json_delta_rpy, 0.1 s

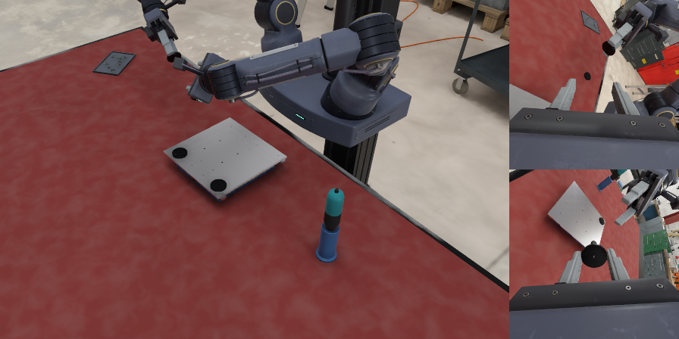R 455 -182 211, 18 87 -46, 53 31 79, 40. L 482 -17 227, -19 -87 -45, -70 -20 69, 58. Base. Camera 1029 912 872, -46 -58 -67, -79 62 0

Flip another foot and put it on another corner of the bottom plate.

{"right": {"position": {"x": 5.5, "y": 15.6, "z": 9.0}, "rotation": {"roll": 4.3, "pitch": -0.5, "yaw": 0.0}, "grip": 0.27}, "left": {"position": {"x": 2.6, "y": -8.7, "z": 6.0}, "rotation": {"roll": -3.9, "pitch": 0.0, "yaw": -0.2}}}
